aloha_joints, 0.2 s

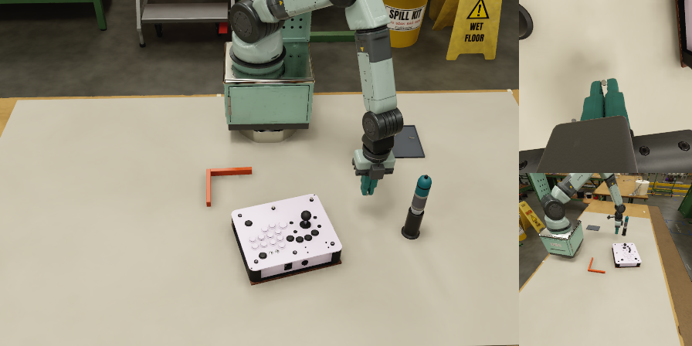R joints -44 50 -10 104 14 28 20, 384 249 92, -1 -3 -100, 8 -100 3, 6. Camera 1419 -57 1168, -71 2 -70, 2 100 0
[-0.773, 0.875, -0.180, 1.817, 0.251, 0.495, 0.354, 0.07]

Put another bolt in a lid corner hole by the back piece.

[-0.767, 0.866, -0.261, 1.843, 0.260, 0.365, 0.405, 0.00]
